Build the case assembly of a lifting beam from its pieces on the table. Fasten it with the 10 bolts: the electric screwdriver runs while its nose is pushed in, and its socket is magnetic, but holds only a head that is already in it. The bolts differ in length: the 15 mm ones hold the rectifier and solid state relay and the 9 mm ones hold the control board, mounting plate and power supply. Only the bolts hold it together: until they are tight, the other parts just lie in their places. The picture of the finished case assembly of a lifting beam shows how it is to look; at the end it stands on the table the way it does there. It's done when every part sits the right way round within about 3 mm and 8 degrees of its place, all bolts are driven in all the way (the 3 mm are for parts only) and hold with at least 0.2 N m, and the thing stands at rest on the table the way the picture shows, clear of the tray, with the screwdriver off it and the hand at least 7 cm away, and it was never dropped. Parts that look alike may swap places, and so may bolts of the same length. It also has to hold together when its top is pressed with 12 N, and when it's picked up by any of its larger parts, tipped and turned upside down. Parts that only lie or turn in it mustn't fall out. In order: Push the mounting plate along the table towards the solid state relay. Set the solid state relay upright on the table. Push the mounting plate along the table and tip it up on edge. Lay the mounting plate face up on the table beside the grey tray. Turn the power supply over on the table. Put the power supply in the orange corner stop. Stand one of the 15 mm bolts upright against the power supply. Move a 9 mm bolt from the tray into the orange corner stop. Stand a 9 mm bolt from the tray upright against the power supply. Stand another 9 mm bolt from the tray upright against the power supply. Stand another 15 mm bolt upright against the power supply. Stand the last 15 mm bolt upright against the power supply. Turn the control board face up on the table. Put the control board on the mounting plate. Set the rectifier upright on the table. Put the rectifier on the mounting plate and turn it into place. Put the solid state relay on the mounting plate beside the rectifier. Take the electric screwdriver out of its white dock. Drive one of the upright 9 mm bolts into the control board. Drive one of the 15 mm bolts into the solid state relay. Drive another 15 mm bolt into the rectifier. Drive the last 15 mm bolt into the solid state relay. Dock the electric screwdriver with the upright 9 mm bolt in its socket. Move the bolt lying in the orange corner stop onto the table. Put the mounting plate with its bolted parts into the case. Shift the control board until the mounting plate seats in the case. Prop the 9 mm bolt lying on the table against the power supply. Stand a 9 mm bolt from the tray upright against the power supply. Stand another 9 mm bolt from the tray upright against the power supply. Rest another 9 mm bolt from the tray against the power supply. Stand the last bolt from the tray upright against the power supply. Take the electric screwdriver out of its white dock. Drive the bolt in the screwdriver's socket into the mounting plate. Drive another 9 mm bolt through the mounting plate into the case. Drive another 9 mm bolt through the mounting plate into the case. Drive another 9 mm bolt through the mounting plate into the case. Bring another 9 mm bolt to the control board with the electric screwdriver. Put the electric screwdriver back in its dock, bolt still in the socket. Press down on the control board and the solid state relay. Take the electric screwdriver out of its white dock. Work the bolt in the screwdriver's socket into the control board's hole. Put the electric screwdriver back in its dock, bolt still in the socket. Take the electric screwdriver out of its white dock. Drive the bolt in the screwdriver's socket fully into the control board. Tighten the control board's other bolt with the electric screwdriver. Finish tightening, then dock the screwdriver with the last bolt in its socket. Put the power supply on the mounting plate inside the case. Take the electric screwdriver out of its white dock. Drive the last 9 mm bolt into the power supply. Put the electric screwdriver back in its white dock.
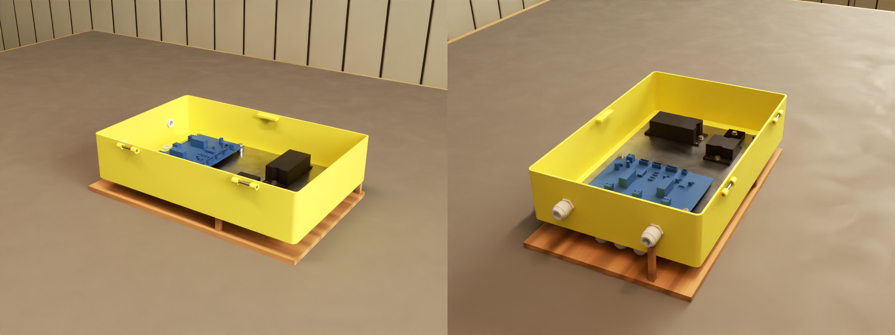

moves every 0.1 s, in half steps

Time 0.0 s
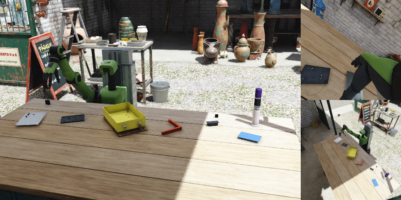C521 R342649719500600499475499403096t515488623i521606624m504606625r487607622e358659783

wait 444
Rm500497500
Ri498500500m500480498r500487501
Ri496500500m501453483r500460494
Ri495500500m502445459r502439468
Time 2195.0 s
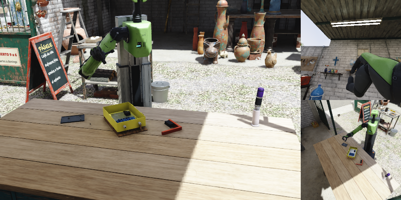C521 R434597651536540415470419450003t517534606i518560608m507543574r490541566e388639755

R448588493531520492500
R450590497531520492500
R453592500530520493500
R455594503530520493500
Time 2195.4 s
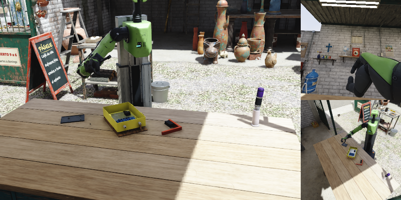C521 R423617650527556421458433438003t517534606i518560608m507543574r490541566e384639760

R458596509530522493500
R459596513530522493500
R464596517528522493500
R466596521529520495500
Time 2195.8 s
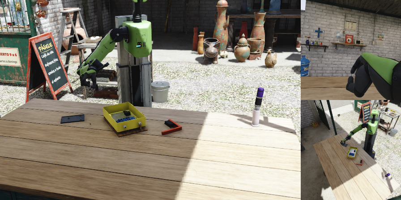C521 R414637652519570431445449434003t517534606i518560608m507543574r490541566e384642764

R471596527529520495500
R472594531529522495500
R477592535531522494500
R481592540529520495500
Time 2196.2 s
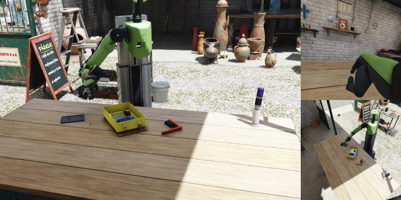C521 R407657659513582444433466434003t517534606i518560608m507543574r490541566e386646767

R483590543529520495500
R482590546529520495500
R488588550530520497500
R494586554530518497500
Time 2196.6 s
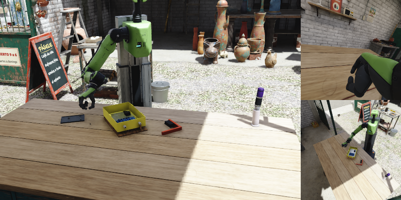C521 R404676669509592461424481438003t517534606i518560608m507543574r490541566e389651771

R496578553530516497500
R498568552525514497500
R502558546523512498500
R501546539519510498500
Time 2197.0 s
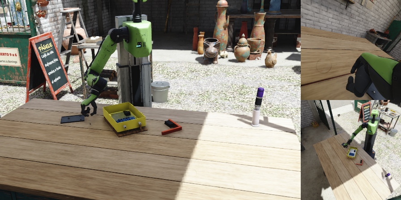C521 R403691680508597477417494444003t517534606i518560608m507543574r490541566e392655774

R502536532514508498500
R503524525511506499500
R501518517508504498500
R502516510
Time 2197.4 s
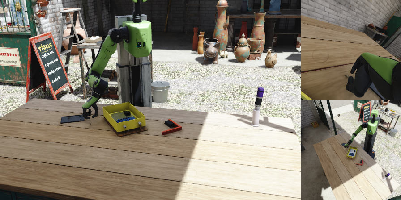C521 R403697686508599485415499448003t517534606i518560608m507543574r490541566e394657776

R501512506502500499500
R501506502
hold
hold
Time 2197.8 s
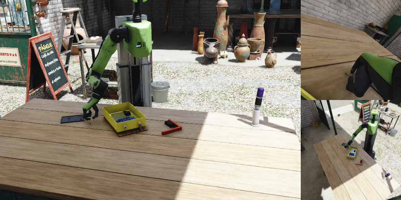C521 R403699687508599486415500448003t517534606i518560608m507543574r490541566e394657777

hold
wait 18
R500502500
R497516495502498499500
R498532490501496497500
